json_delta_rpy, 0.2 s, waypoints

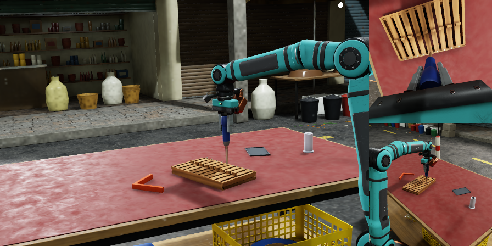R 694 138 182, -1 1 -100, 99 12 0, 35. Base. Camera -666 1140 532, 85 -50 -19, -52 -85 -5

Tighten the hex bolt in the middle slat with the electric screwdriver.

{"arm": {"position": {"x": -0.2, "y": -0.8, "z": -9.3}, "rotation": {"roll": 0.1, "pitch": 0.3, "yaw": -0.2}, "grip": 0.23}, "base": {"forward": -0.2, "left": -0.6, "turn_left": 0.0}}
